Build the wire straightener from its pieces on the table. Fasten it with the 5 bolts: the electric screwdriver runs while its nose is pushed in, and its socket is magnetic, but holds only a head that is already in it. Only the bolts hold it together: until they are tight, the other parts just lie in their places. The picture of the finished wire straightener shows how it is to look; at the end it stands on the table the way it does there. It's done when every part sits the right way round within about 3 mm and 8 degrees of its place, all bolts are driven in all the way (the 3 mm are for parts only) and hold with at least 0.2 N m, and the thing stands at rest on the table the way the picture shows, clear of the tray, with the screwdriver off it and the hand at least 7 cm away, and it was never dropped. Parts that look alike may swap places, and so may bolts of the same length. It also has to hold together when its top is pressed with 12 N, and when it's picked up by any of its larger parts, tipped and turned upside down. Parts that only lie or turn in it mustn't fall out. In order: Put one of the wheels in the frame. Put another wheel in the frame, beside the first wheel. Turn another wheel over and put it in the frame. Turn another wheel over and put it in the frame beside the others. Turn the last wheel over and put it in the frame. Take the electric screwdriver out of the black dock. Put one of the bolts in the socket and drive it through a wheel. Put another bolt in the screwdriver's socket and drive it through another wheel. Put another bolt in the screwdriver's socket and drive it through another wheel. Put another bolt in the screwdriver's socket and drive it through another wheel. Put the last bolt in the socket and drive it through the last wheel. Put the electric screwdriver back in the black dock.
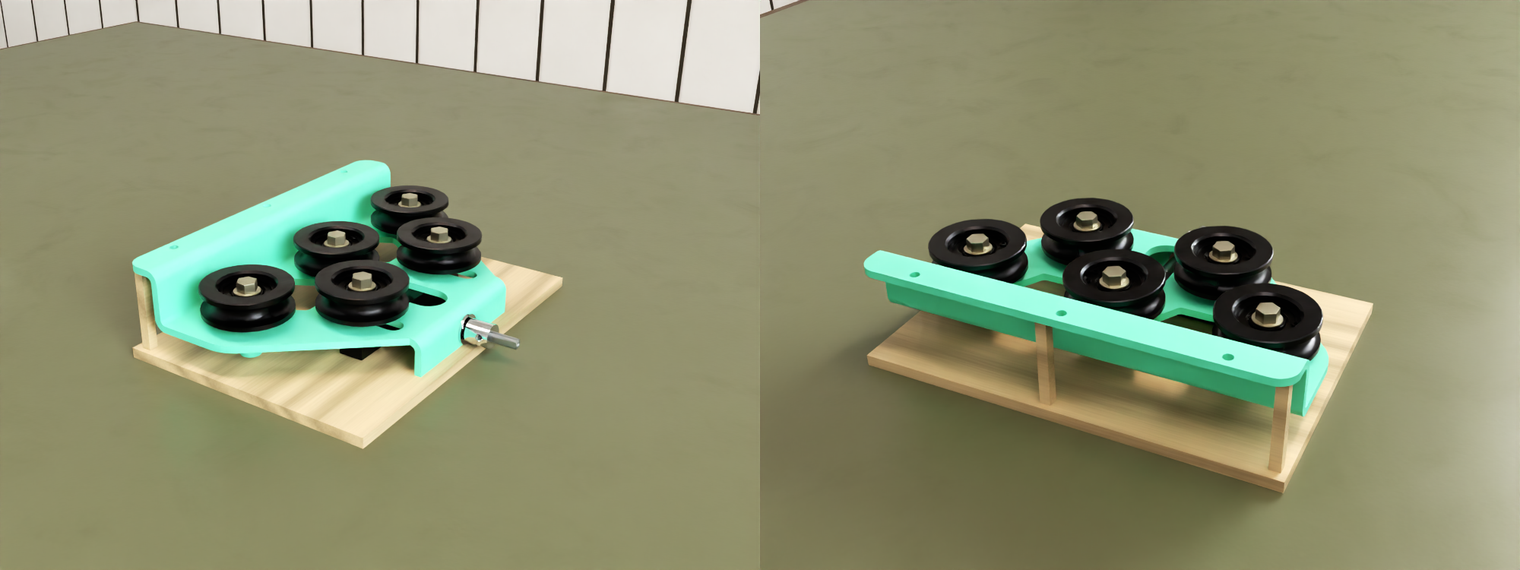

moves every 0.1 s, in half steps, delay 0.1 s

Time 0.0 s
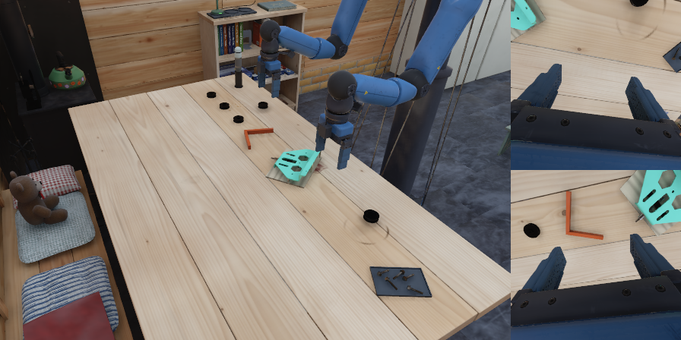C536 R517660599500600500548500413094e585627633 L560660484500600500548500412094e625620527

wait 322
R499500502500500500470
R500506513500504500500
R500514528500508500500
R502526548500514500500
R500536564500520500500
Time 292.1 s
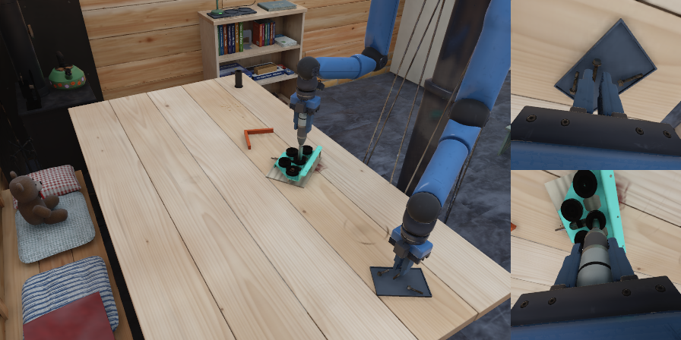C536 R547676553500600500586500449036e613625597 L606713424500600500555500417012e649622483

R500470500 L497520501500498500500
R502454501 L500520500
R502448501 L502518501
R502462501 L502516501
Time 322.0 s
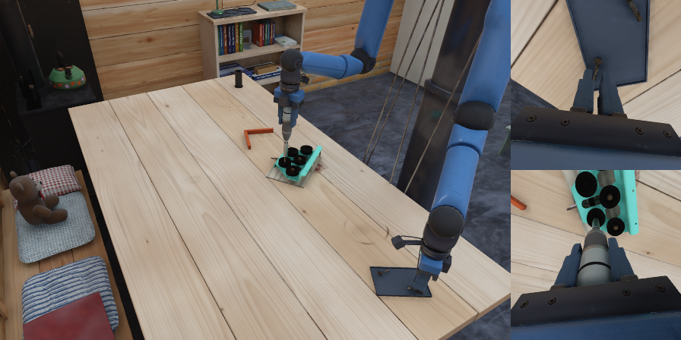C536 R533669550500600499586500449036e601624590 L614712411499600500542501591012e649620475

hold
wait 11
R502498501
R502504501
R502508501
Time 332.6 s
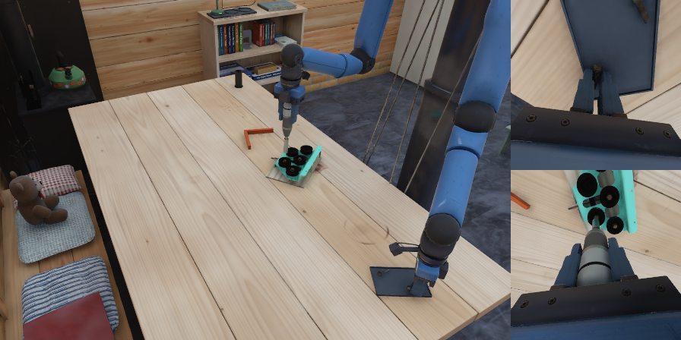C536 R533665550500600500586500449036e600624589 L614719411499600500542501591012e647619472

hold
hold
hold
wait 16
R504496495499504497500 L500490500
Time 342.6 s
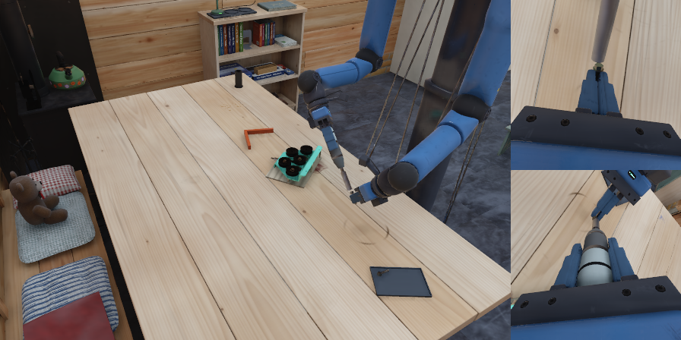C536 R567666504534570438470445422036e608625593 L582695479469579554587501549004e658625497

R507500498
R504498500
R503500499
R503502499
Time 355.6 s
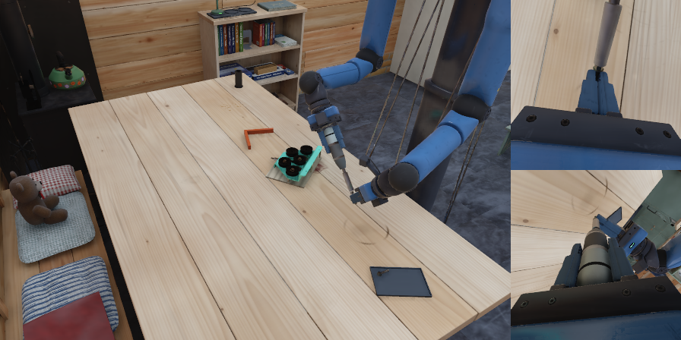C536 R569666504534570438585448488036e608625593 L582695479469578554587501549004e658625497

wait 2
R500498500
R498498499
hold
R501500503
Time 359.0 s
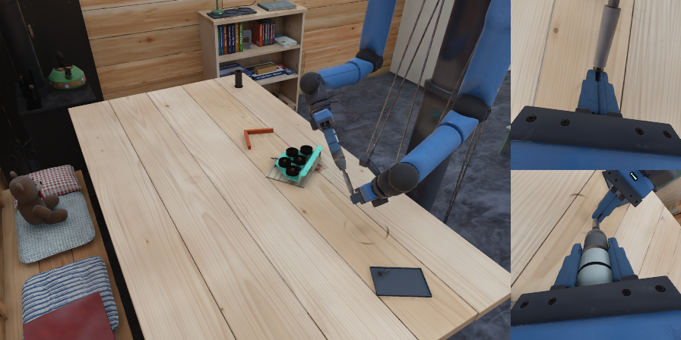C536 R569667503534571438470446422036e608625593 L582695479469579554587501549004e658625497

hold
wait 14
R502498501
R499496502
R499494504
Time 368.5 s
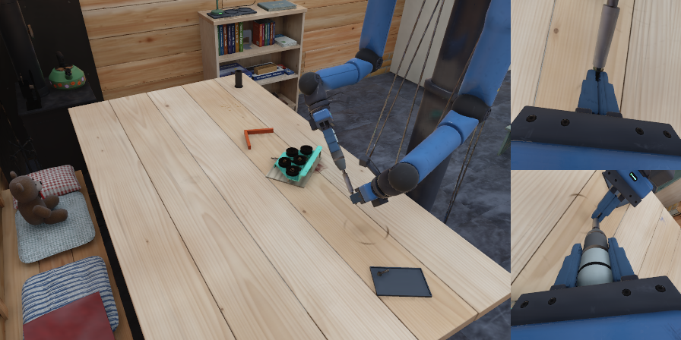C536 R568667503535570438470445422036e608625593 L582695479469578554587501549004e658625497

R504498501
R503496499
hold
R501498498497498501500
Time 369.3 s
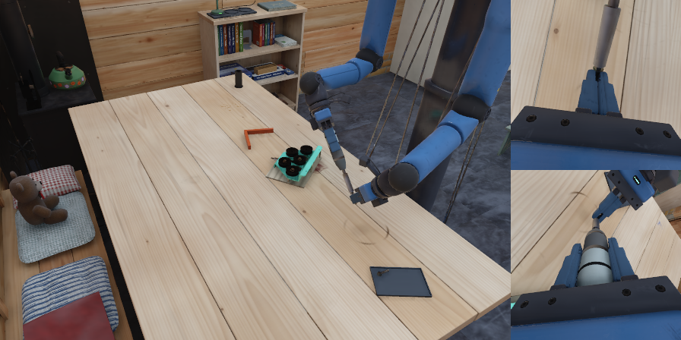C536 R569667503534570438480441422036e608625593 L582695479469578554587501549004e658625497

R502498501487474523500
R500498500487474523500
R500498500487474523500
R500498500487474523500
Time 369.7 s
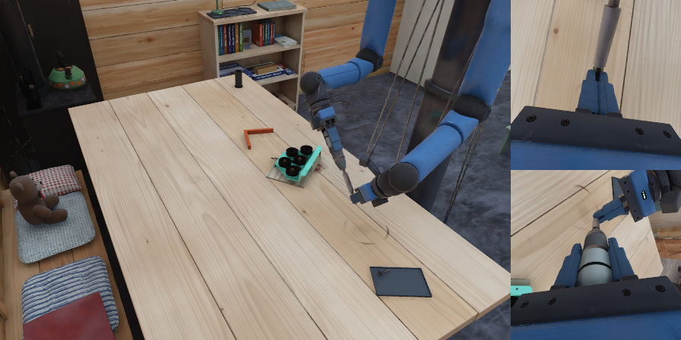C536 R569667504534571438507432427036e609625593 L582695479469578554587501549004e658625497

R500498500487474523500
R500500500487474523500
R500498500487474523500
R500498500487474523500
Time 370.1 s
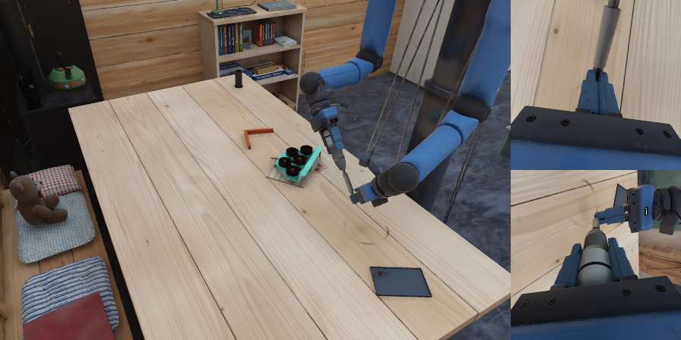C536 R569667503534570438534429438036e608625593 L582695479469578554587501549004e658625497

R500498500487474523500
R502500501488474521500
R502500501487474523500
R502498501487474523500
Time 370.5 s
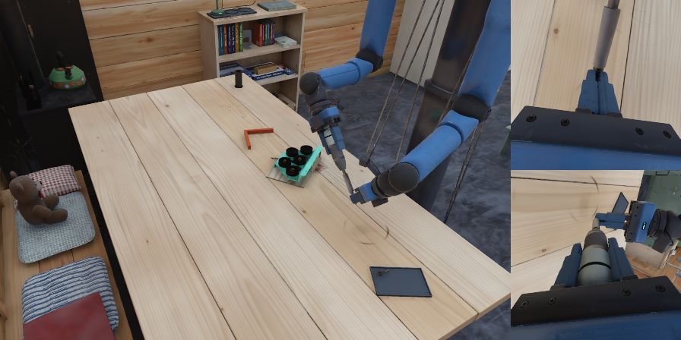C536 R569667503534570438557432454036e608625593 L582695479469578554587501549004e658625497

R500498500487474523500
R500498500487474523500 L500498500
R500498500487474523500
R502498501488474521500
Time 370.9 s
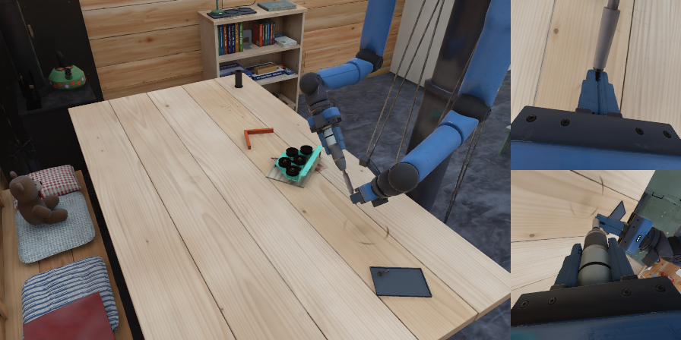C536 R569667503534570438576440475036e608625593 L582695479469578554587501549004e658625497

R502498501493482514500
R503500499
hold
R503502499
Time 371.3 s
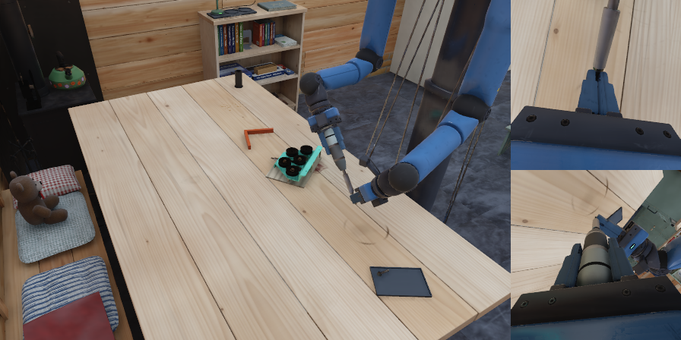C536 R569667503534570438585448488036e608625593 L582695479469578554587501549004e658625497

R503500499
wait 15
L500498500500500500515
L500500500
hold
hold
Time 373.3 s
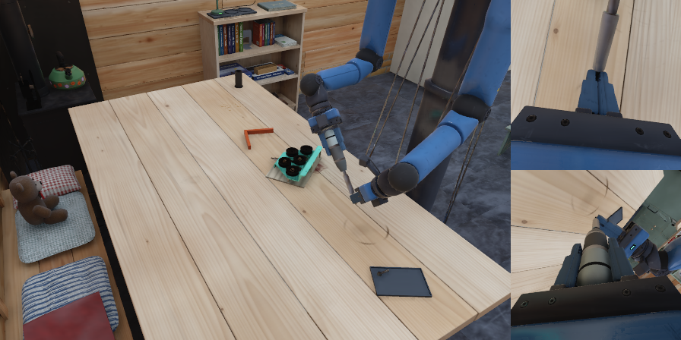C536 R569668503534570438585448488036e608625593 L582695479470578554587501548004e658625497

hold
hold
hold
hold
hold
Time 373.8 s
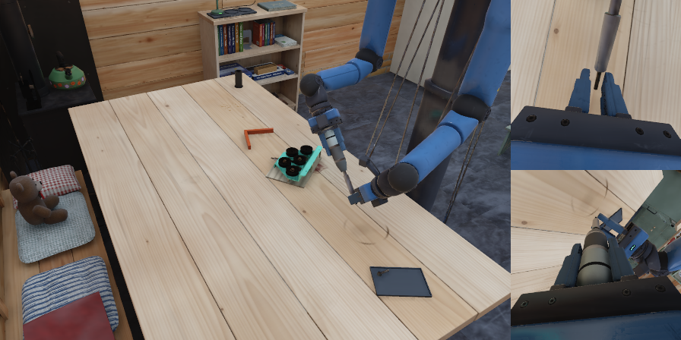C536 R569668503535571438585448488036e608625593 L582695479469578554587501548019e658625497

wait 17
R499496502 L500498500
R494486511 L505488493
R489472524 L511476483500498500493
R485462546506504502500 L516468470499494497500
R481460568515508506500 L517468459496486492500
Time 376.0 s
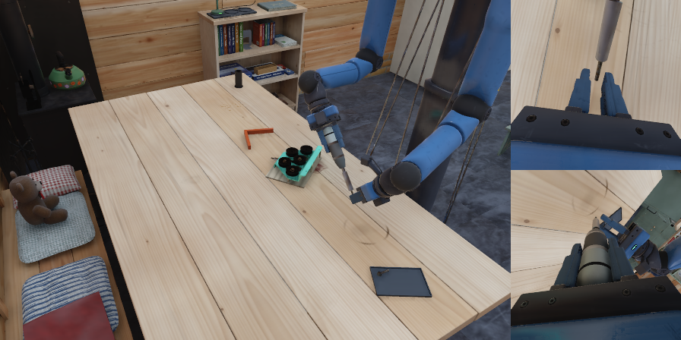C536 R568665505535571438585448488036e608625593 L583692477469578554587501549019e658625497

R481464585525512507500 L515488454497472486500
R483472596531516509500 L511508453496462482500
R484480601534518511500 L509518448493454478500
R483486604536518511500 L511520442492448476500
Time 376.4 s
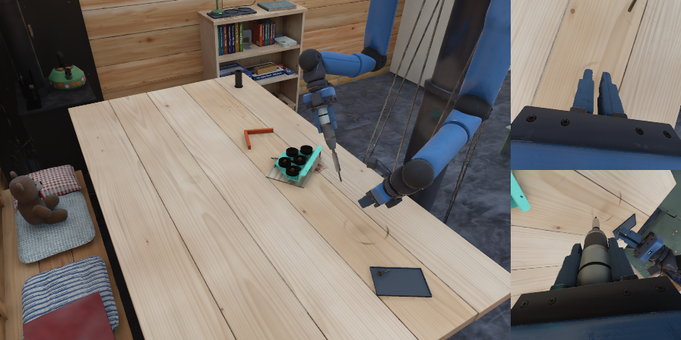C536 R563657523525582449586457472036e614625597 L586690467467583546576494565012e659625497

R482494606537518509500 L511522440492446476500
R484500607537518509500 L513522441490446475500
R486510606538518512500 L514520439491446473500
R487518604536518511500 L514520439493444474500
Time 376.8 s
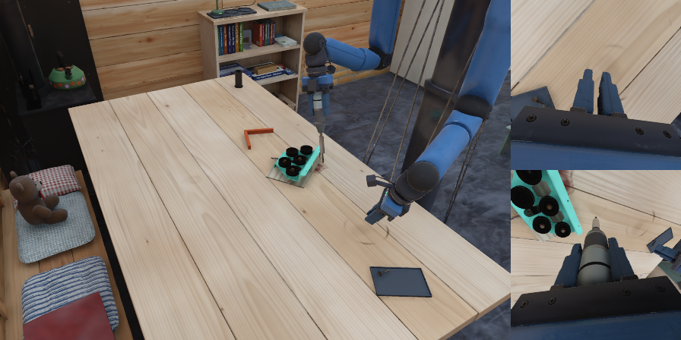C536 R559656547511595471583475450036e619624600 L589694454468591527541487590012e659625497

R490518590531516509500 L516520440492444476500
R493514572525512507500 L517520442491446473500
R495510549519508505500 L515518442491446473500
R497508531512506502500 L516518444492448476500
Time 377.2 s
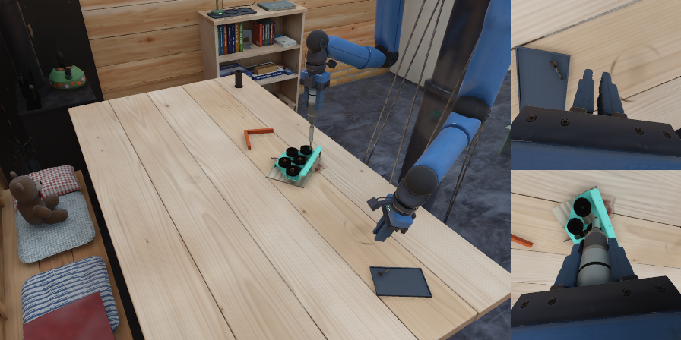C536 R557660565502600492578493438036e625623602 L592699442477597513502488599012e656624493

R498508516 L515516448493454478500
R500508506502500501500 L514516456494460481500
R501506503 L511524470495468485500
R502504501 L509534482495480490500
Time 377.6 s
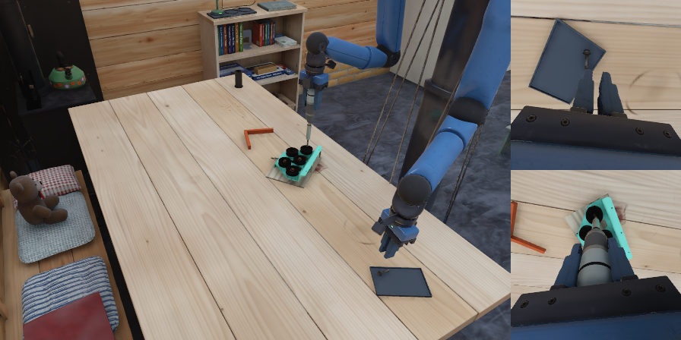C536 R556662571501600499576499435036e627623602 L596703429494600501461496592012e650623486

R502506501 L503534492498490495500
R502506501 L501528498
L500518500
L502510501
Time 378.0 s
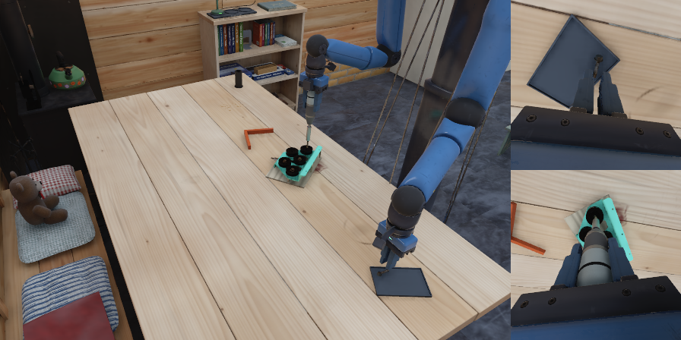C536 R556664571500600499576499435036e627623602 L597711426499600500451500587012e646621482

hold
hold
L500500500
hold
hold
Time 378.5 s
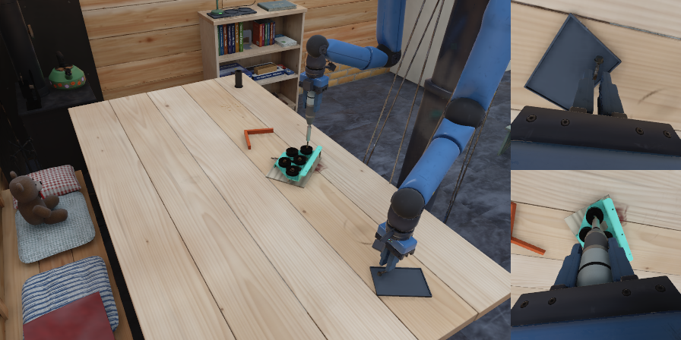C536 R556664571500600499576499435036e627623602 L597712427499600499451500587012e646621482

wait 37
R499498502
R499502504
R499504504
R499504504
R499502502
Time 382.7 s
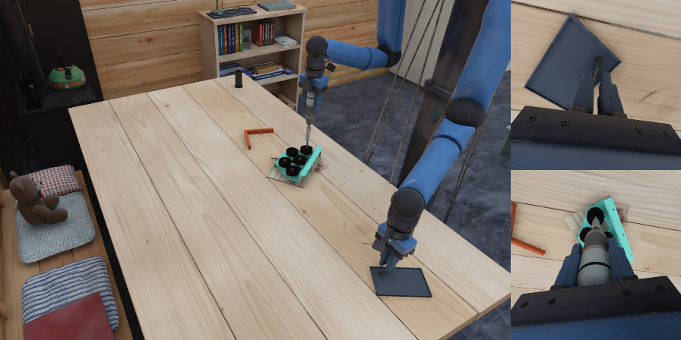C536 R556665572501600499576499435036e628623602 L597712427499600499451500587012e646621482

hold
hold
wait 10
R500498500
R500502500
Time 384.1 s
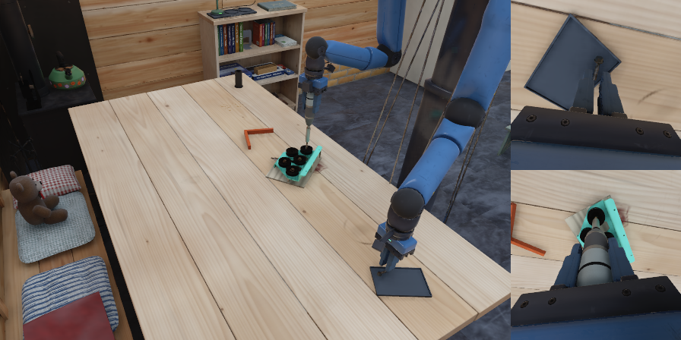C536 R556666572500600499576499435036e628623602 L597712427499600499451500587012e646621482

R500506500
R502508501
R502510501
R500510500
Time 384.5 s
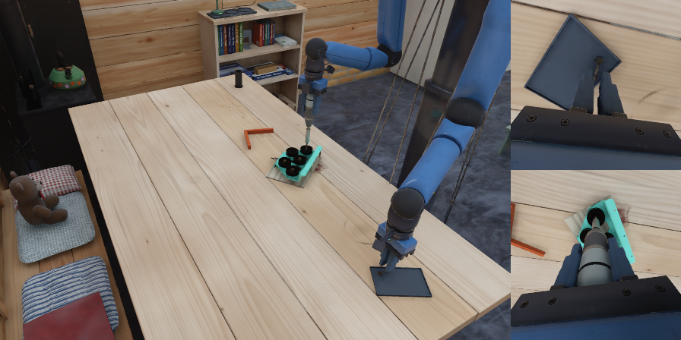C536 R556668572501600499576499435036e628623602 L597712427499600499451500587012e646621482

R501504498
R501500498502500501500
hold
hold
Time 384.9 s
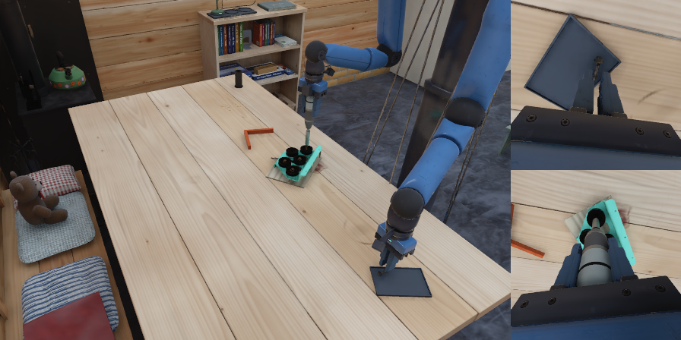C536 R556669572500600500576500435036e628623603 L597712427499600499451500587012e646621482

hold
hold
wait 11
R500500500
R500504500
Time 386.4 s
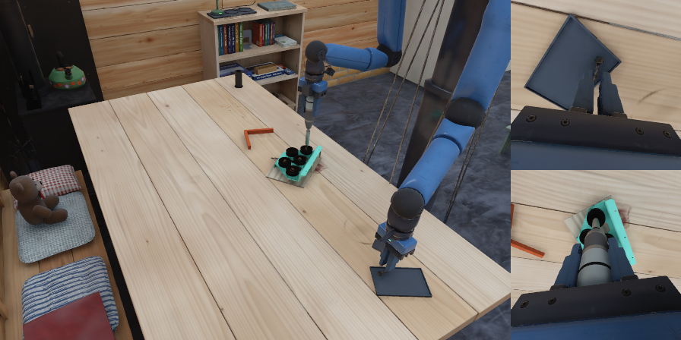C536 R556669571500600500576500435036e628623602 L597712427499600499451500587012e646621482

R500508500
R502510501
R502510501
R500512500
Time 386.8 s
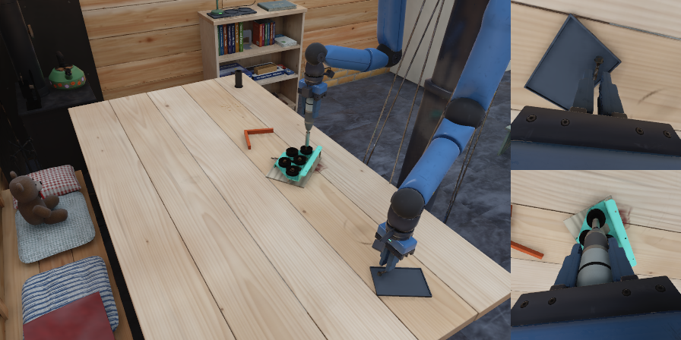C536 R556671571500600500576500435036e628623603 L597712427499600499451500587012e646621482

R500510500
R500508500
R500502500
R500504500
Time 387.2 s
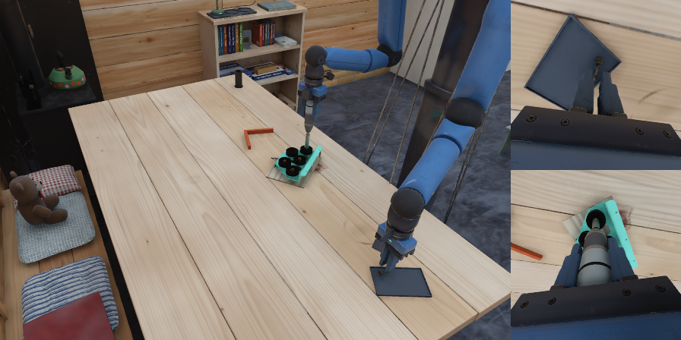C536 R556673571500600500576500435036e629623603 L597712426499600499451500587012e646621482

R502508501
R502510501
R501510503
R499508502
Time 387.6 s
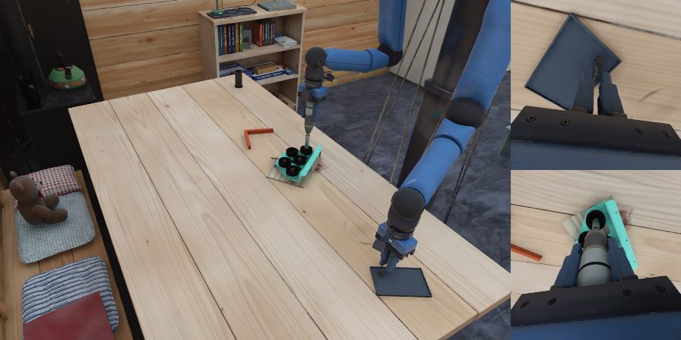C536 R556674571500600500576500435036e629622603 L597712427499600499451500587012e646621482

R499508502
R499510502
hold
R502510501
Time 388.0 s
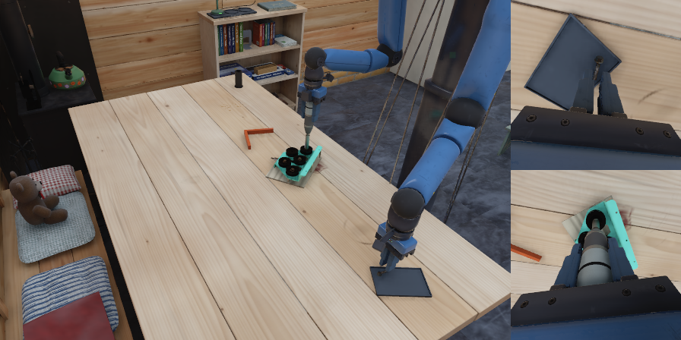C536 R556675571500600499576499435036e629622603 L597712426499600499451500587012e646621482

hold
R501510503
R499512502
hold
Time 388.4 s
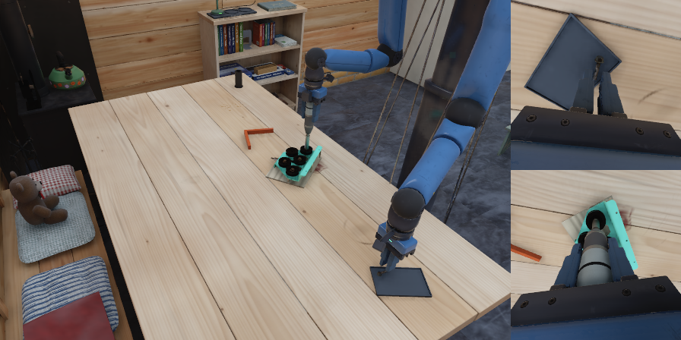C536 R556675571500600499576500435036e629622603 L597712426499600499451500587012e646621482

hold
hold
R501510503
R501510503
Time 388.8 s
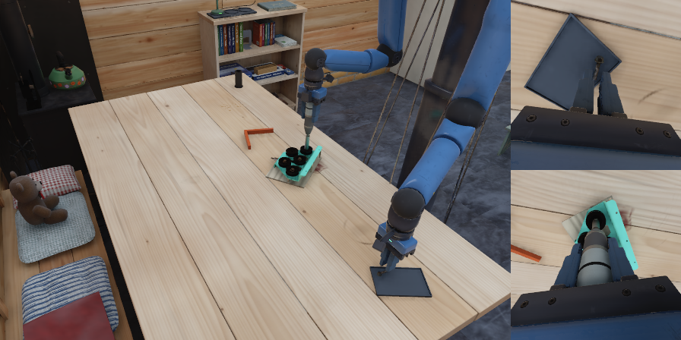C536 R556675571500600500576500435036e628623603 L597712426499600499451500587012e646621482

hold
R499512502
hold
hold
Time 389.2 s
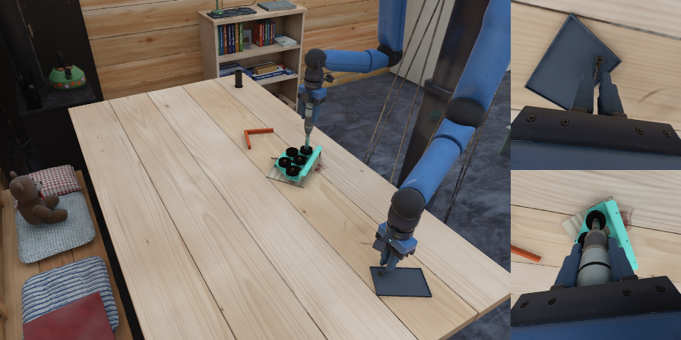C536 R556676571500600499576499435036e629622603 L597712426499600499451500587012e646621482

hold
R501510503
R501512503
hold
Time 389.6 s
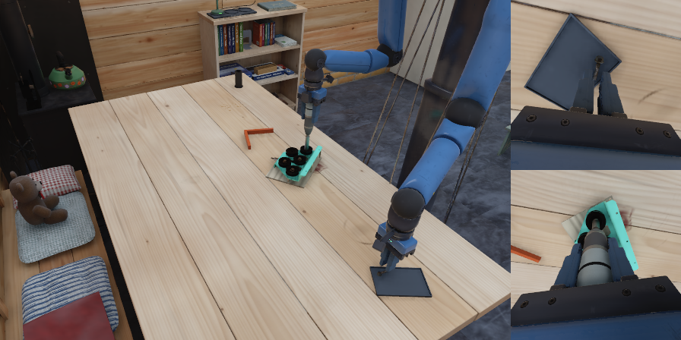C536 R556676571500600499576499435036e629622603 L597712426499600499451500587012e646621482

hold
hold
hold
R499512502
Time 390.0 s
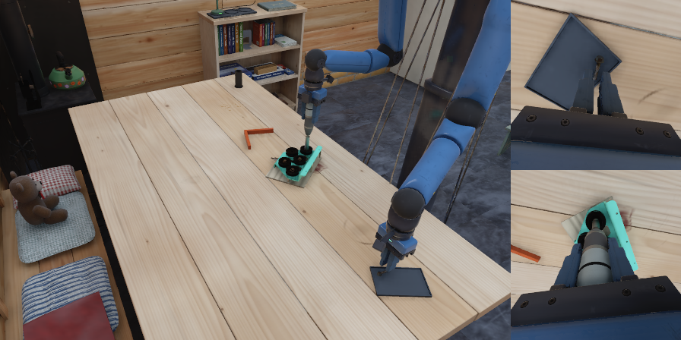C536 R556676571500600499576500435036e629622603 L597712426499600499451500587012e646621482

hold
hold
hold
hold
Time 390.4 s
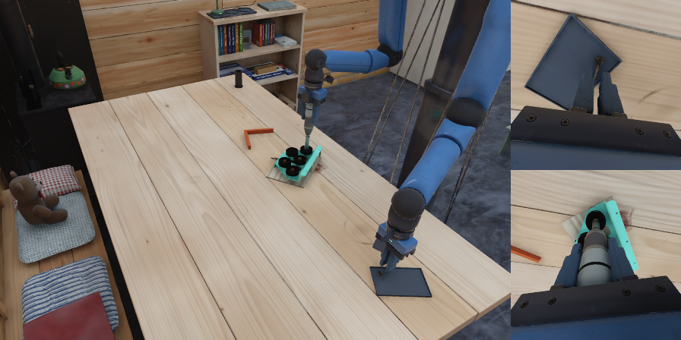C536 R556676571500600500576500435036e629622603 L597712426499600499451500587012e646621482

hold
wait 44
R501504503 L497504501
R501490503 L499512502500502500500
R499472502 L499518502500504500500
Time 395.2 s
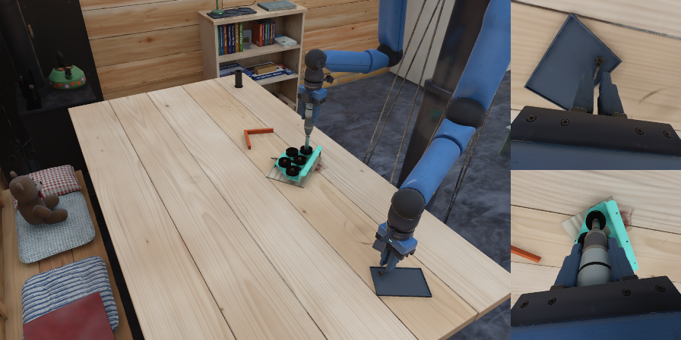C536 R556676571500600499576500435036e629622603 L597712427499600499451500587012e646621482

R501456503 L500520500
R501448503 L500518500500502500500
R500462500 L500516500
R500476500 L500512500
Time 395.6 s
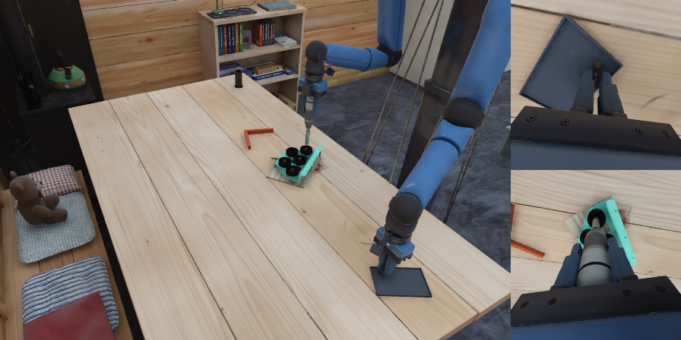C536 R556668572500600500576500435036e628623603 L597717427499600500453500588012e644621480

R500486500 L500508500
R500492500 L500504500
hold
hold
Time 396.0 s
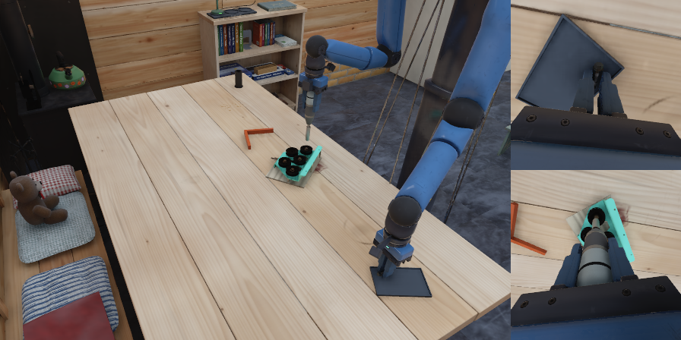C536 R556665572500600500576500435036e627623602 L597719427499600500454500589012e643620479

hold
L500500500500500500487
hold
hold
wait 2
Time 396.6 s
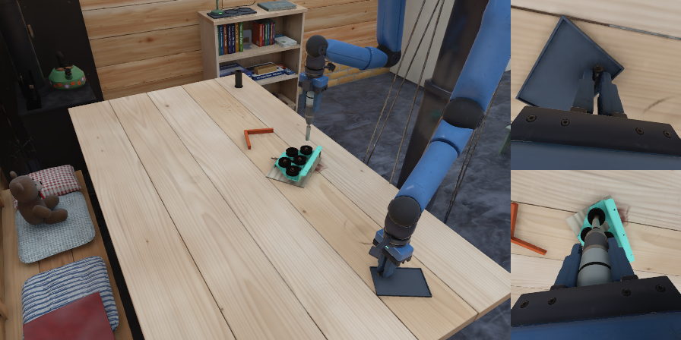C536 R556665572500600500576500435036e627623602 L597719427499600500454500589008e643620479

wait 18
R501496498 L502500501
R502496490496504500500 L502488501
R503496482494508500500 L502474501
R505496470491514497500 L499452504499504502500
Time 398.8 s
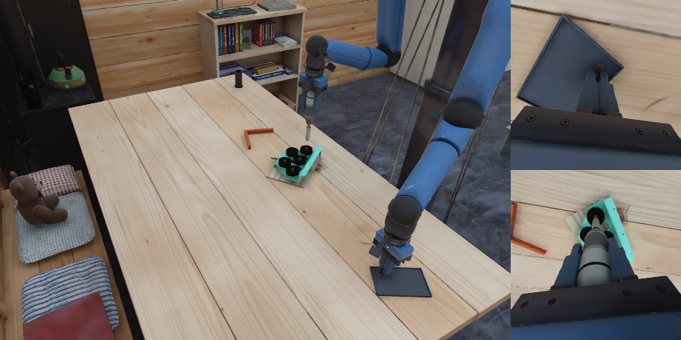C536 R556665571500600498575499434036e627623602 L597718427499600499454500589004e644620480

R504494455485520494500 L497436509500510504500
R505490440480528490500 L494448523505520510500
R508490426475534487500 L488470538507532515500
R510488414473538481500 L483482551508544520500
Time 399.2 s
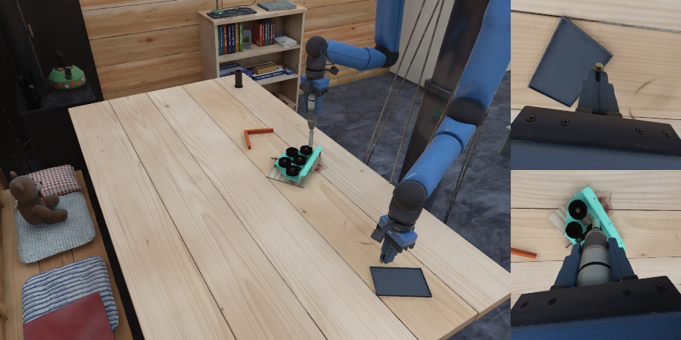C536 R557664561504599488564488424036e625623602 L596706429495600500461498592004e649623486

R511486408471542474500 L480486561507550522500
R509484405471544468500 L480488565508552524500
R509484405475544465500 L480488565509552527500
R511484408478542462500 L480486565509552527500
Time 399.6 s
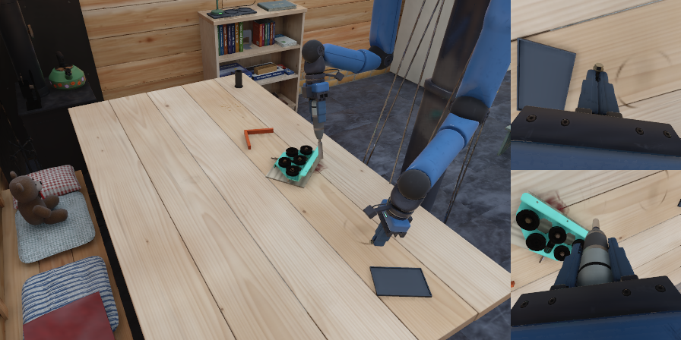C536 R559662541515592465532462413036e619624600 L592703442481598510498490599004e655624493

R513484413479540460500 L479486567508552524500
R512484421482536461500 L482488566508552524500
R511486431488530464500 L486488567510554525500
R507492441490522469500 L486486565510554525500
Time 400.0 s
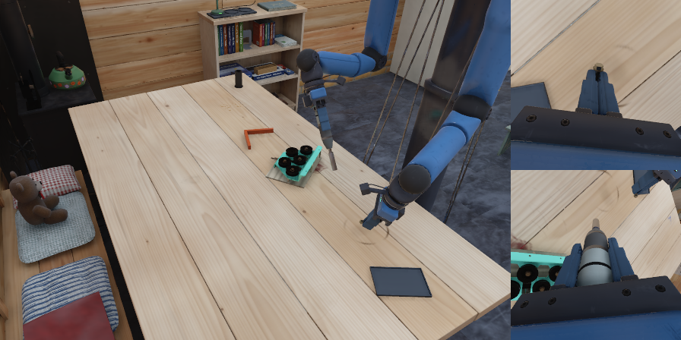C536 R562659521527580446492446416036e612625596 L587700457469592526540488591004e659625497

R509500448492516476500 L488484562508550524500
R513514454495510485500 L490486556507546522500
R516528461 L490488550508540520500
R512526474 L493490542506534517500
